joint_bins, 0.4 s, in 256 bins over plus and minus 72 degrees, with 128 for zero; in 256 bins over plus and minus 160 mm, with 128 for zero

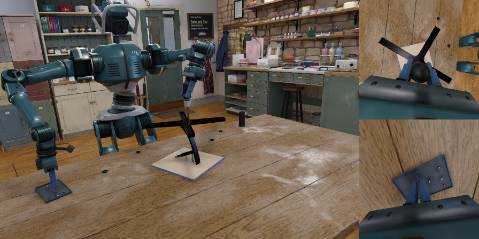R joints 79 67 -119 86 -93 51 -70, 407 -441 29, 0 0 -100, 100 3 0, 7. L joints 98 37 -94 80 -63 77 126, 530 123 324, -5 -43 -90, -100 10 1, 34. Torso joints 448. Base. Camera 1445 -425 515, -84 47 -27, 50 86 -6

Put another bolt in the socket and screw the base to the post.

128 127 128 128 128 128 129 20 127 128 128 128 128 127 128 0 128 128 128 128
